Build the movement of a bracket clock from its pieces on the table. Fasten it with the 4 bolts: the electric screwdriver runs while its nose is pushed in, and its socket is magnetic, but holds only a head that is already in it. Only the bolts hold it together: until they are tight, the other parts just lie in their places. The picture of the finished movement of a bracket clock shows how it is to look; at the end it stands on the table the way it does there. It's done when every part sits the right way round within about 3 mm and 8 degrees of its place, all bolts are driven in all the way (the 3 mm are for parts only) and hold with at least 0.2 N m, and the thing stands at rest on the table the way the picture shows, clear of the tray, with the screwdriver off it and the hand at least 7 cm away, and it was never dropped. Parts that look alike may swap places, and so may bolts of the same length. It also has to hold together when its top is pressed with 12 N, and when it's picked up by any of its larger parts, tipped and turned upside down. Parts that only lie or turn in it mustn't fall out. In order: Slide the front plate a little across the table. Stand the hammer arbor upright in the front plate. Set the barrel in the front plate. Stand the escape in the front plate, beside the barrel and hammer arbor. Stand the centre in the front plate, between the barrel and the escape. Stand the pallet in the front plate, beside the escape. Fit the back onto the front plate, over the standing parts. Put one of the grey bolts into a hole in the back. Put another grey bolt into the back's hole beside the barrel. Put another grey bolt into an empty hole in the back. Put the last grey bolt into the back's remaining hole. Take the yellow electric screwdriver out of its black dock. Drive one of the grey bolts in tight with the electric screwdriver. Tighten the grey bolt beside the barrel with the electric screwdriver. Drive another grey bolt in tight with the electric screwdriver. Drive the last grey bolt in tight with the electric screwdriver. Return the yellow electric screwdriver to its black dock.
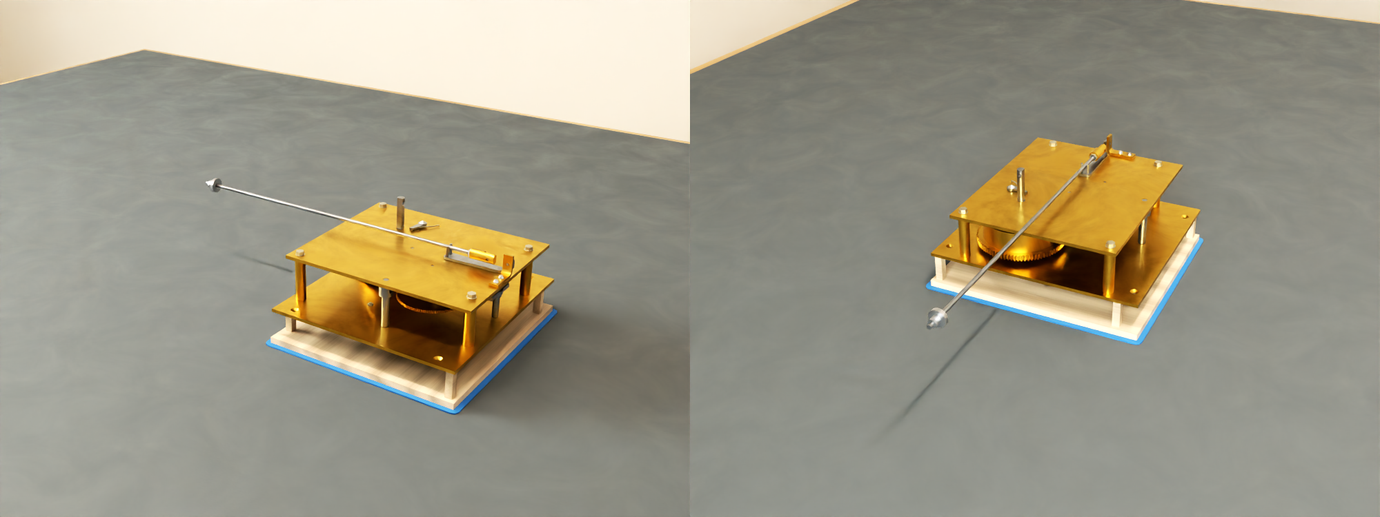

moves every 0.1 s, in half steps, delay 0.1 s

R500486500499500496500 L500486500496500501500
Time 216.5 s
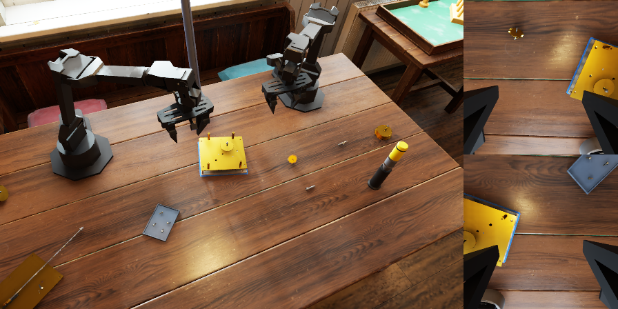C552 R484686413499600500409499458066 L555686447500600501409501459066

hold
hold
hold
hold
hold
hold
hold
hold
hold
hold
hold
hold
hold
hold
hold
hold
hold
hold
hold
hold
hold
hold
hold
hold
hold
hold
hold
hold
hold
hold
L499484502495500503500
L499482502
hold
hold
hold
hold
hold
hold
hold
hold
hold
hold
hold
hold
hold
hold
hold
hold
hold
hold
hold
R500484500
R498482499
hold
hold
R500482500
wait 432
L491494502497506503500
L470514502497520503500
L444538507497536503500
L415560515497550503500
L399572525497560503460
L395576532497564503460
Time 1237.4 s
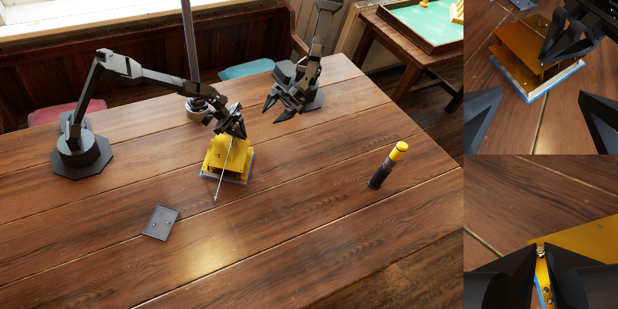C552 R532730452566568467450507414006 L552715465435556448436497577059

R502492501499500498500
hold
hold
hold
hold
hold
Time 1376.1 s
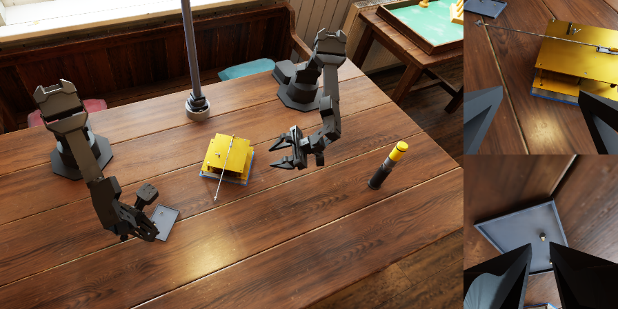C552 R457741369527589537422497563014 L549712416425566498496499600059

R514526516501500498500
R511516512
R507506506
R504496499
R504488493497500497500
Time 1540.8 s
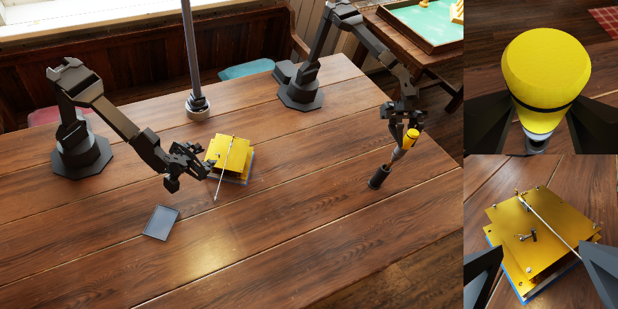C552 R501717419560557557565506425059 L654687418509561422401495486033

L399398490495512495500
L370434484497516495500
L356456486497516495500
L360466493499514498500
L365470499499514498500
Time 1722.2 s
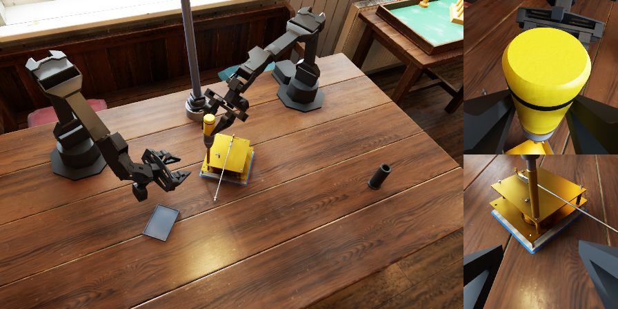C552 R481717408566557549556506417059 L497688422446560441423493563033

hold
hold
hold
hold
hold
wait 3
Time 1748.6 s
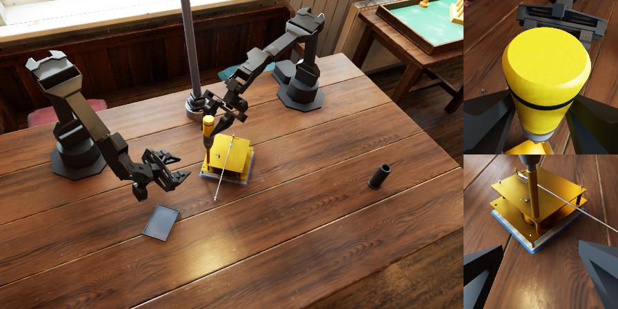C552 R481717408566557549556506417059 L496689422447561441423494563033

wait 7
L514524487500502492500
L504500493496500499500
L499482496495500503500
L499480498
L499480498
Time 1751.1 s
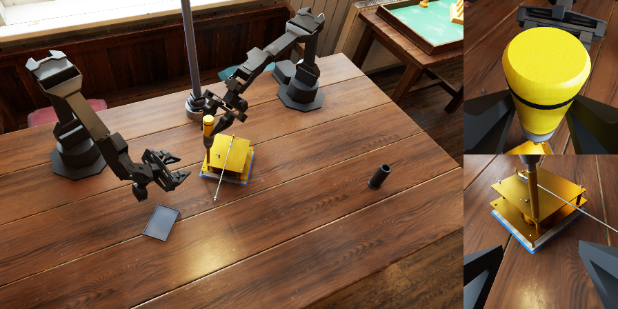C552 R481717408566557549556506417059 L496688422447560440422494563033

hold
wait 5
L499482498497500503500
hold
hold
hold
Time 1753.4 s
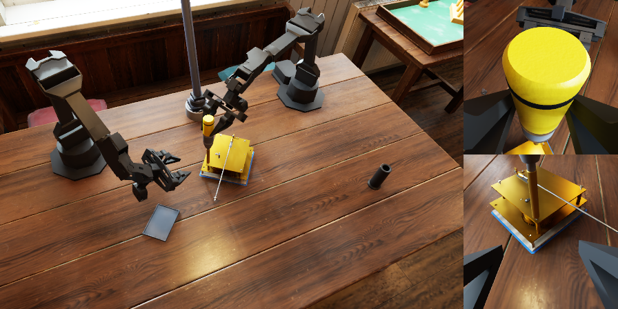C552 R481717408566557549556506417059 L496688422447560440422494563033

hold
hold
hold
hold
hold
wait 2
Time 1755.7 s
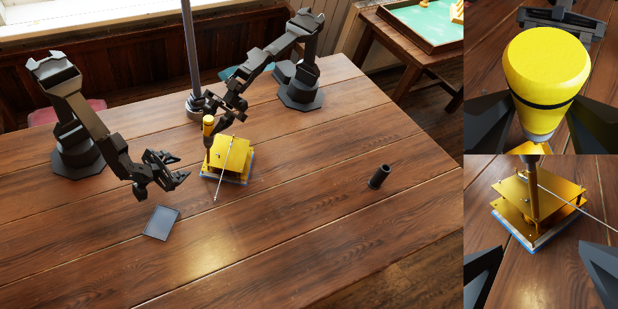C552 R481717408566557549556506417059 L496688422447560440422494563033

hold
hold
hold
hold
hold
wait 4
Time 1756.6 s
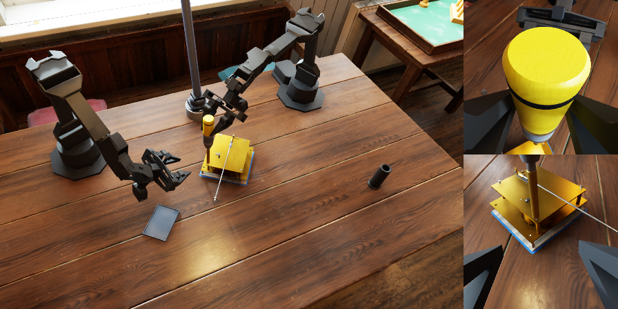C552 R481717408566557549556506417059 L496688422447560440422494563033

hold
hold
hold
hold
hold
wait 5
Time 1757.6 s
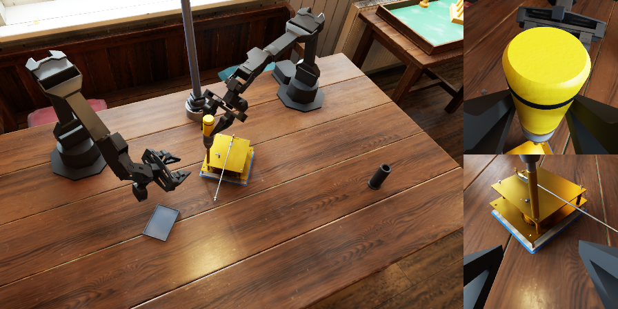C552 R481717408566557549556506417059 L496688422447560440422494563033

hold
hold
hold
hold
hold
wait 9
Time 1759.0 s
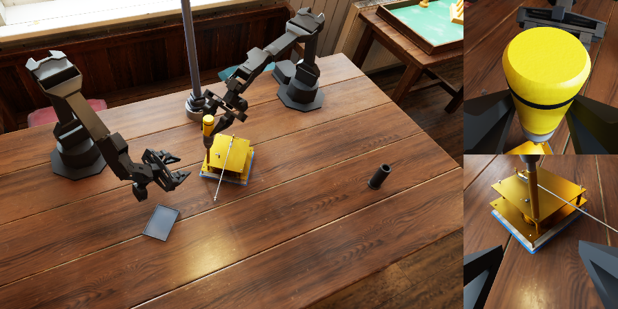C552 R481717408566557549556506417059 L496688422447560440422493563033

hold
L499482498495500503500
L499480498
L501478496
L501478496493500502500
L502478494
L502478494492502500500
hold
L504478493
L505476491492502500500
L507476490
L507476490490502499500
L510476488
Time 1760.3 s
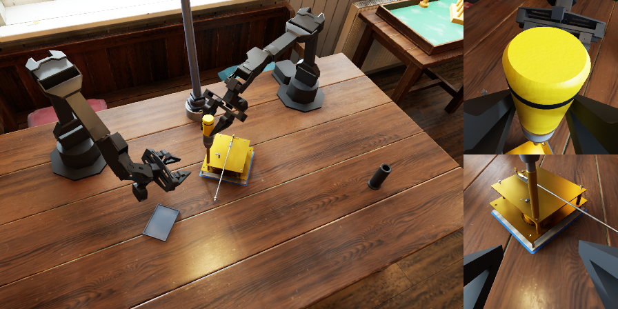C552 R481717408566557549556506417059 L496688422447560440423494563033

L510476486490502497500
hold
hold
L510476486
hold
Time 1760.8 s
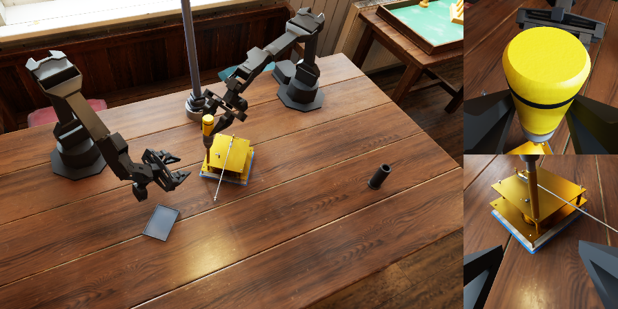C552 R481717408566557549556506417059 L496688422447560440423494563033

hold
hold
hold
hold
hold
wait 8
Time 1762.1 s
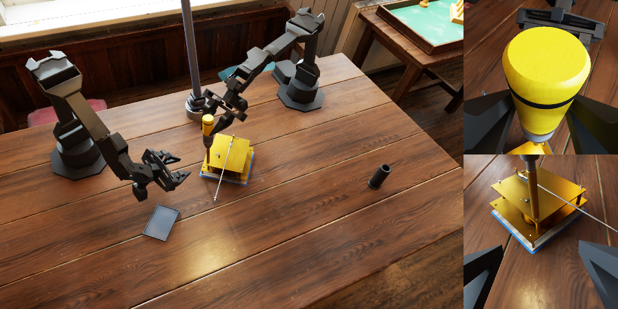C552 R481717408566557549556506417059 L496688422447560440423494563033

hold
hold
hold
hold
hold
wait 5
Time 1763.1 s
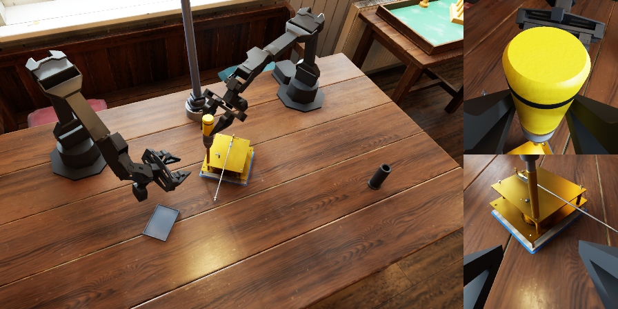C552 R481717408566557549556506417059 L496688422447560440423494563033

hold
hold
hold
hold
hold
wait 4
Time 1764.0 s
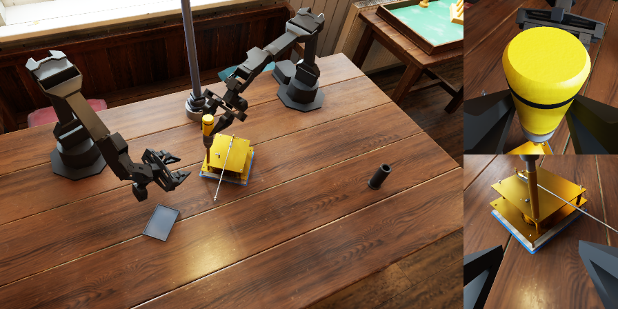C552 R481717408566557549556506417059 L496688422447560440423494563033

hold
hold
hold
hold
hold
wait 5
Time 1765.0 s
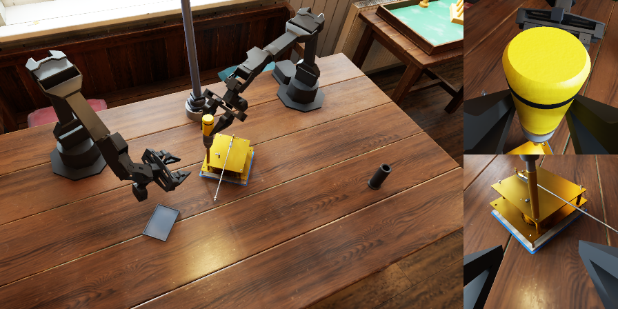C552 R481717408566557549556506417059 L496688422447560440423494563033

hold
hold
hold
hold
hold
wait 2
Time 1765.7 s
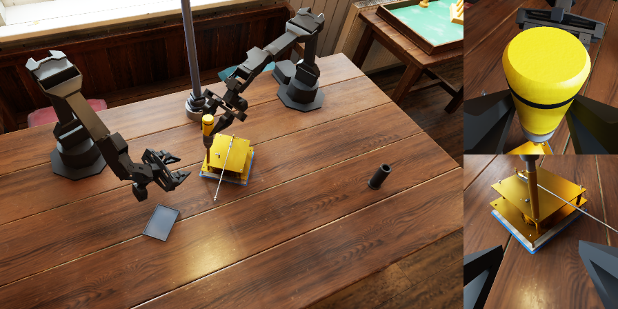C552 R481717408566557549556506417059 L496688422447560440423494563033

hold
hold
hold
hold
hold
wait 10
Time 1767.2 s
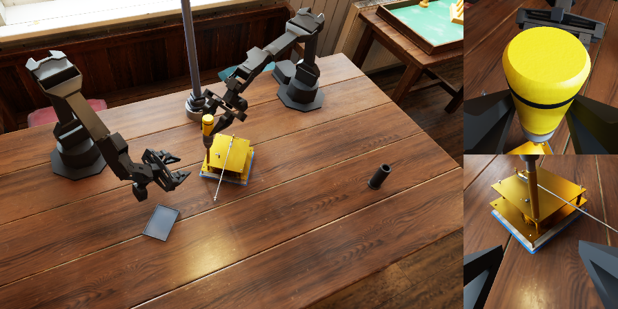C552 R481717408566557549556506417059 L496688422447560440423494563033

hold
hold
hold
hold
hold
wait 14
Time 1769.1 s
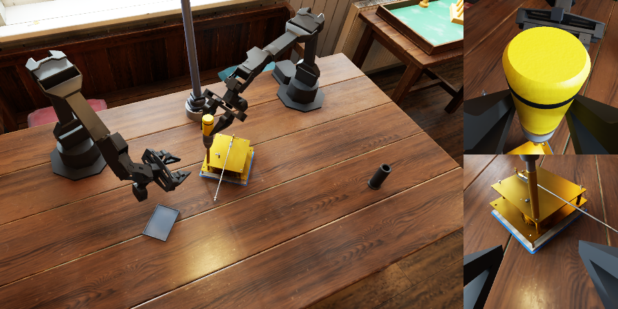C552 R481717408566557549556506417059 L496688422447560440423494563033

hold
hold
hold
hold
hold
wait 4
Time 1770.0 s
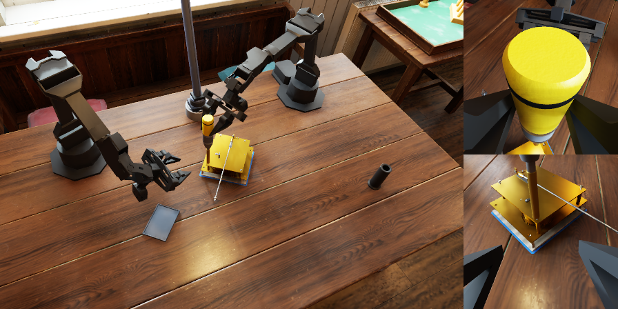C552 R481717408566557549556506417059 L496688422447560440423494563033

hold
hold
hold
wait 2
L505472491491500502500
L498466493494498507500
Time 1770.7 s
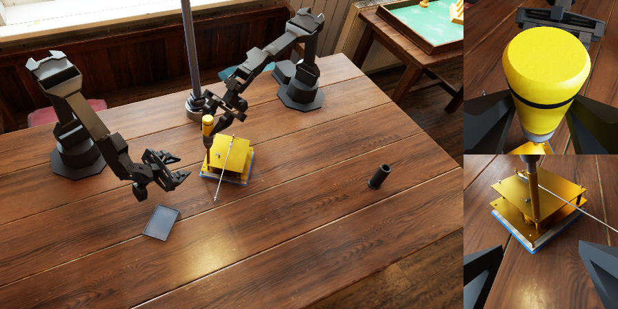C552 R481717408566557549556506417059 L496688422447560440423495563033

L497466495
L497466495494500507500
hold
hold
hold
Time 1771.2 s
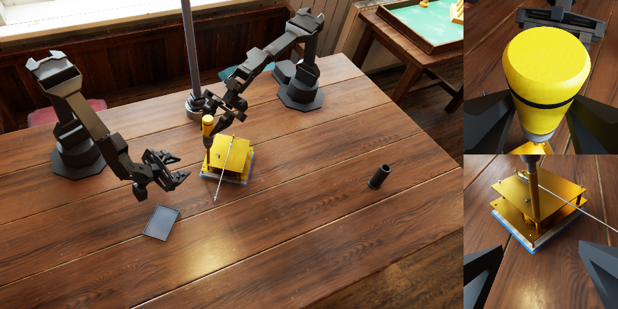C552 R481717408566557549556506417059 L496688421447560440423495563033

hold
hold
hold
hold
hold
hold
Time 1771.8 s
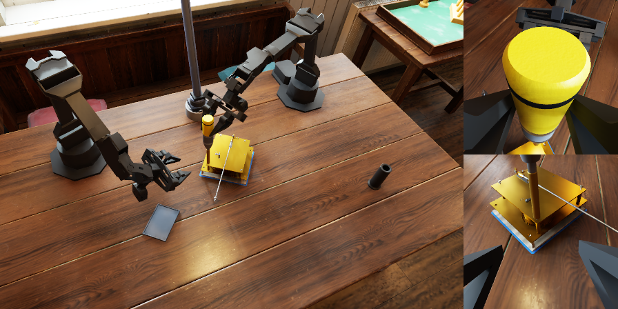C552 R481717408566557549556506417059 L496688421447560440423495563033

hold
hold
hold
hold
hold
hold
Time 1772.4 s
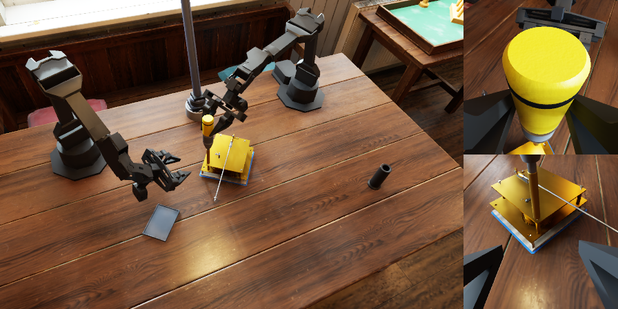C552 R481717408566557549556506417059 L496688421447560440423495563033

hold
hold
hold
hold
hold
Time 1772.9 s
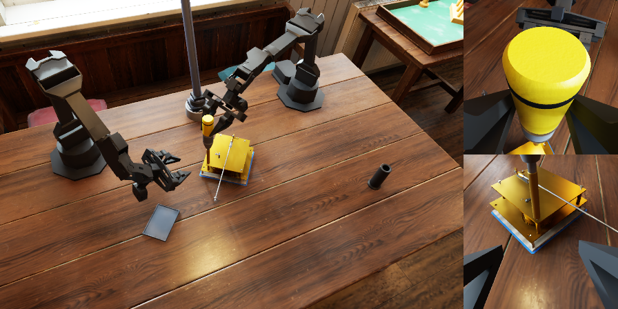C552 R481717408566557549556506417059 L496688421447560440423495563033

hold
hold
hold
hold
hold
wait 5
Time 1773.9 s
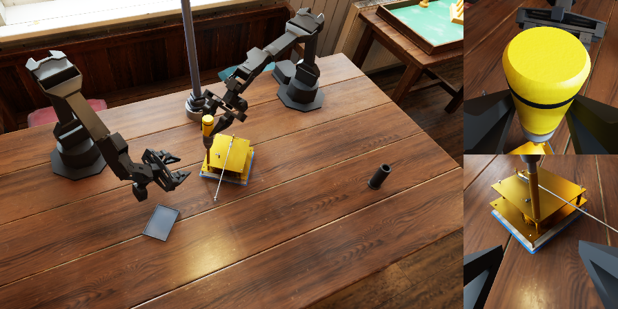C552 R481717408566557549556506417059 L496688421447560440423495563033

hold
hold
hold
hold
hold
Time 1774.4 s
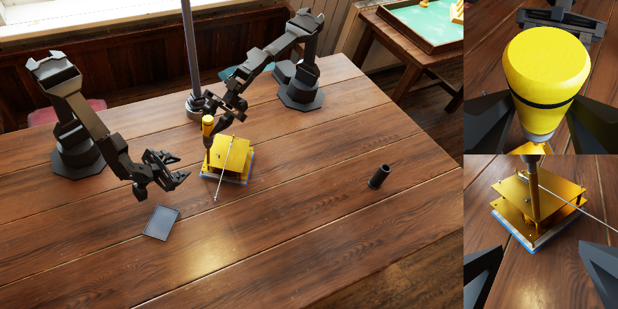C552 R481717408566557549556506417059 L496688421447560440423495563033

hold
hold
hold
hold
hold
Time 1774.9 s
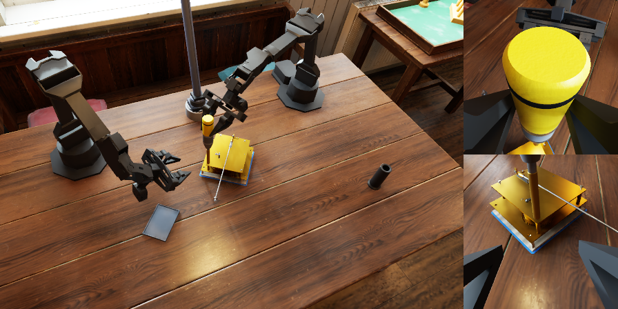C552 R481717408566557549556506417059 L496688421447560440423495563033

hold
hold
hold
hold
hold
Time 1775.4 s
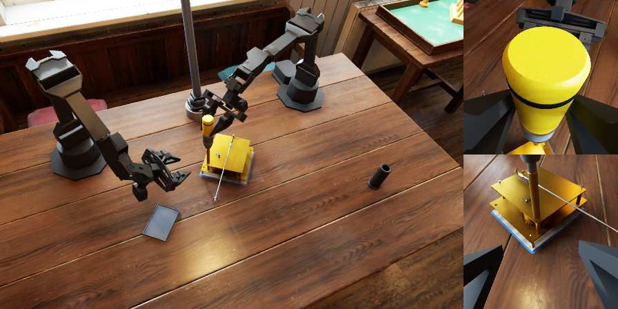C552 R481717408566557549556506417059 L496688421447560440423495563033

hold
hold
hold
hold
hold
hold
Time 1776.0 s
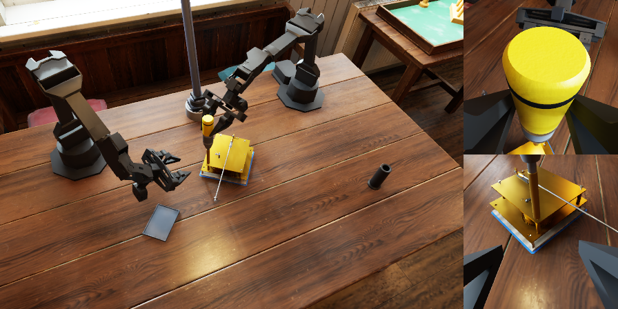C552 R481717408566557549556506417059 L496688421447560440423495563033

hold
hold
hold
hold
hold
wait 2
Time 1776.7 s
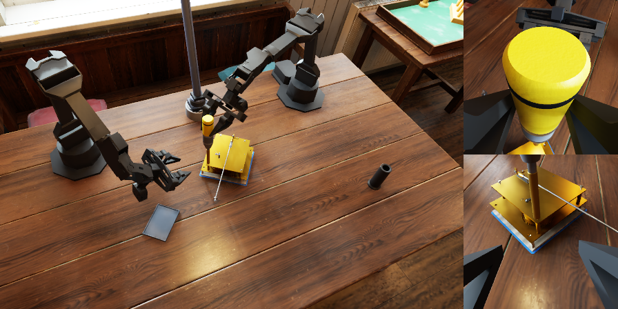C552 R481717408566557549556506417059 L496688421447560440423495563033

hold
hold
hold
hold
hold
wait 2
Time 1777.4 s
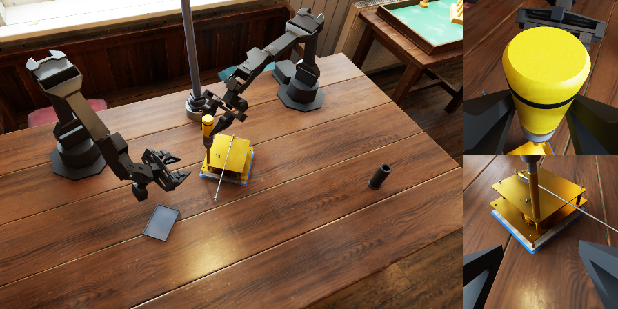C552 R481717408566557549556506417059 L496688421447560440423495563033

hold
hold
hold
hold
hold
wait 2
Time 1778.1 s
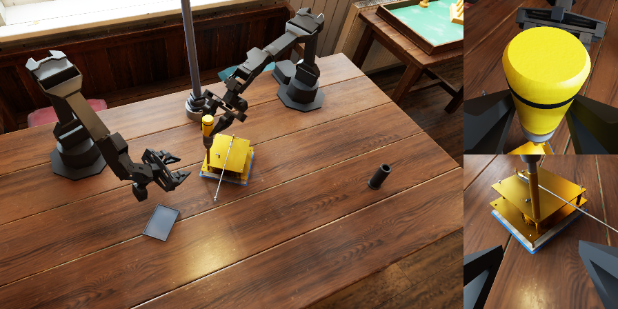C552 R481717408566557549556506417059 L496688421447560440423495563033

hold
hold
hold
hold
hold
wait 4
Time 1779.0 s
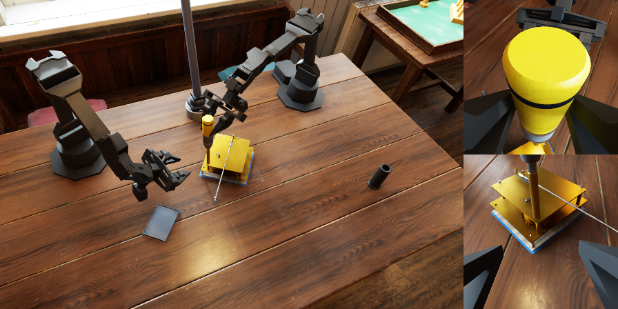C552 R481717408566557549556506417059 L496688421447560440423495563033

hold
hold
hold
hold
hold
hold
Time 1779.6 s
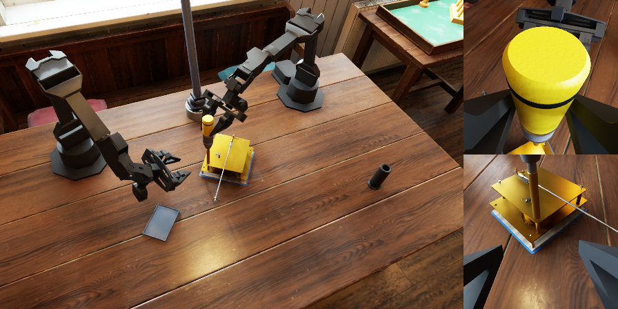C552 R481717408566557549556506417059 L496688421447560440423495563033

hold
hold
hold
hold
hold
hold
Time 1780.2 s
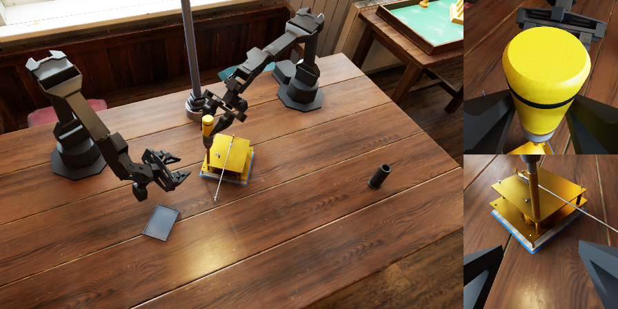C552 R481717408566557549556506417059 L496688421447560440423495563033

hold
hold
hold
hold
hold
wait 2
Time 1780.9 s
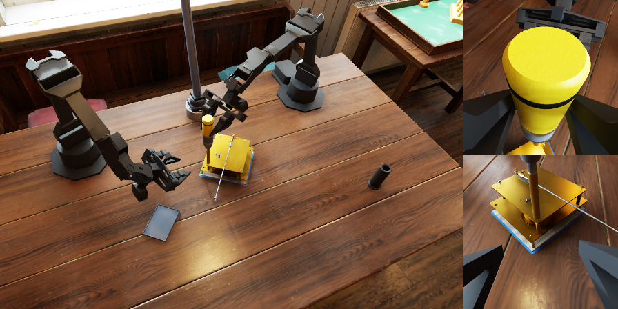C552 R481717408566557549556506417059 L496688421447560440423495563033

hold
hold
hold
hold
hold
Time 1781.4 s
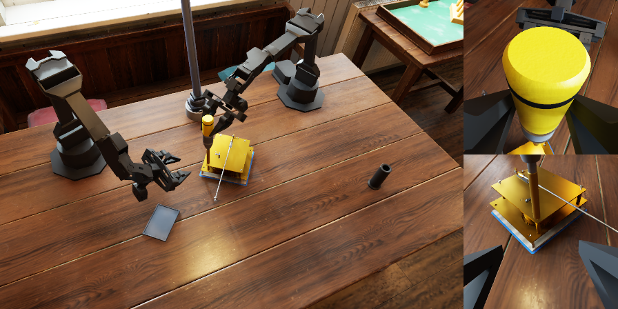C552 R481717408566557549556506417059 L496688421447560440423495563033

hold
hold
hold
hold
hold
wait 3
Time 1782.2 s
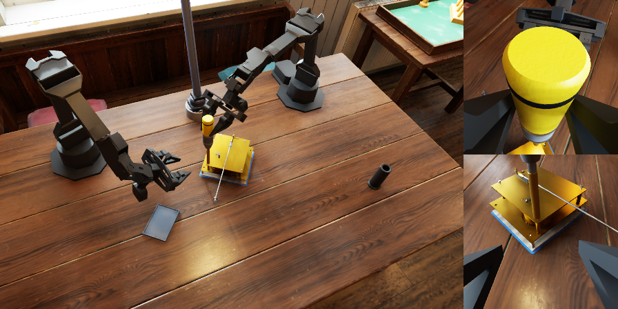C552 R481717408566557549556506417059 L496688421447560440423495563033

hold
hold
hold
hold
hold
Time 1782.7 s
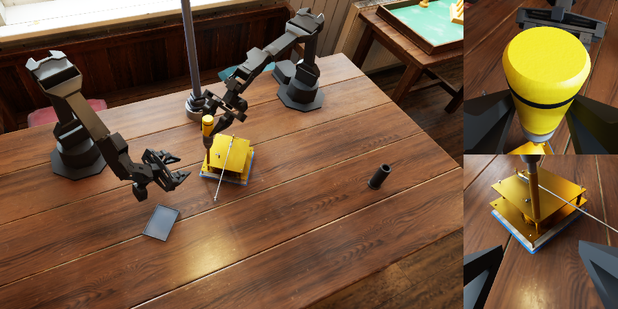C552 R481717408566557549556506417059 L496688421447560440423495563033

hold
hold
hold
hold
hold
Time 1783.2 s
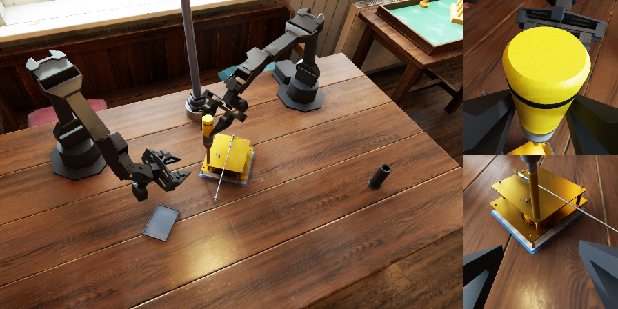C552 R481717408566557549556506417059 L496688421447560440423495563033

hold
hold
hold
hold
hold
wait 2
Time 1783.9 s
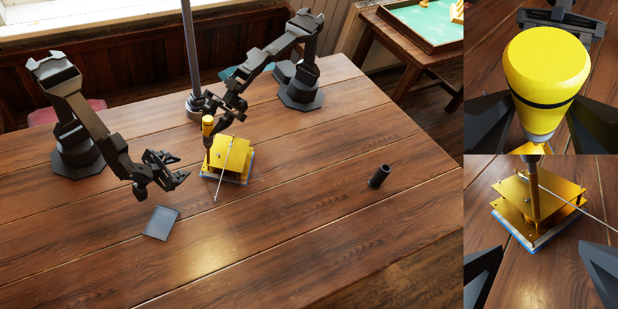C552 R481717408566557549556506417059 L496688421447560440423495563033

hold
hold
hold
hold
hold
hold
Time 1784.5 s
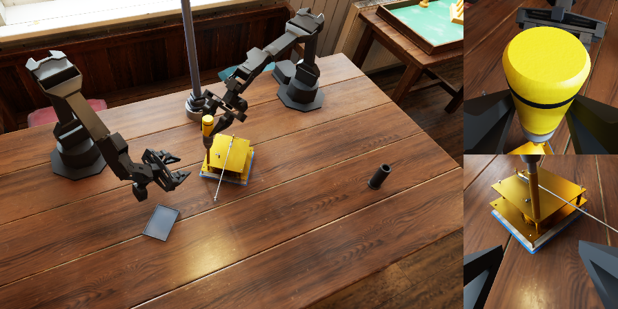C552 R481717408566557549556506417059 L496688421447560440423495563033

hold
hold
hold
hold
hold
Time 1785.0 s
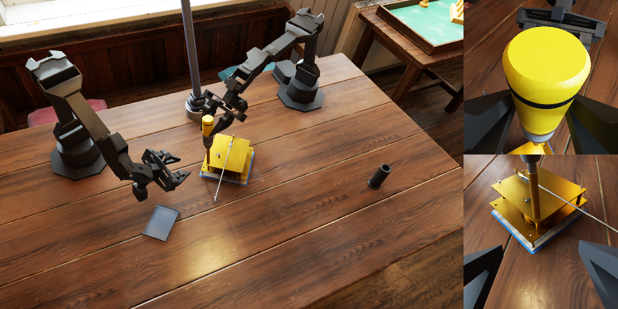C552 R481717408566557549556506417059 L496688421447560440423495563033

hold
hold
hold
hold
hold
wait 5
